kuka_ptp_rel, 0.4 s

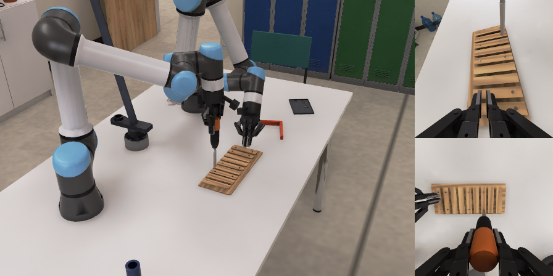R joints 33 1 109 111 91 34, 390 -50 216, 3 0 -100, -2 -100 0, 32. L joints 0 11 143 165 50 87, 445 127 70, 15 -65 -75, -97 4 -23, 8. Camera 1015 -1300 1013, -40 76 -52, 89 45 -2

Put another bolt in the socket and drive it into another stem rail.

R: GRIP(14.7)
L: PTP_REL {A1 -10.35, A2 -6.71, A3 2.37, A4 -6.31, A5 6.32, A6 -16.12}
L: GRIP(9.0)
